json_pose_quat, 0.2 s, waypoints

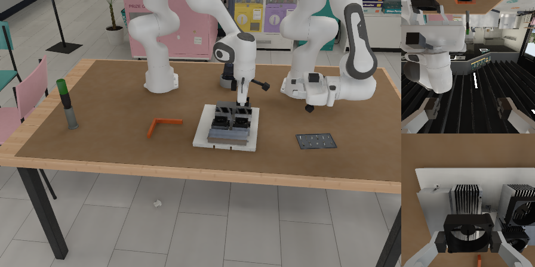R 360 84 124, 0 0 -100, 100 -4 0, 52. L 469 282 250, 0 -100 -1, 100 0 0, 75. Camera 1746 107 939, -80 -12 -59, -13 99 -3
{"right": {"position": [0.360, 0.084, 0.124], "rotation": [0.001, -0.723, -0.691, 0.001], "gripper": 0.052}, "left": {"position": [0.469, 0.282, 0.250], "rotation": [0.498, 0.501, 0.503, -0.499], "gripper": 0.075}}

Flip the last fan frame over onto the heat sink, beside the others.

{"right": {"position": [0.357, 0.087, 0.114], "rotation": [0.002, -0.722, -0.692, 0.002], "gripper": 0.045}, "left": {"rotation": [0.498, 0.501, 0.502, -0.498]}}
